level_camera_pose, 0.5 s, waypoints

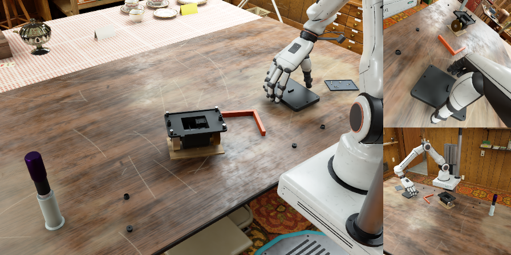R 380 733 1210, 11 99 0, -87 10 -49, 136, tips 21 -14 176, 30 147 177, 6 147 178, -18 148 173, -40 146 147. Camera 766, 0 60 80, 100 0 0
R595683553511599500413510451136t500500500i500500500m500500500r500500500l500500500

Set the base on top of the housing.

R595684553511599500413510451133t500505501i500495501m500497500r500497500l500499501
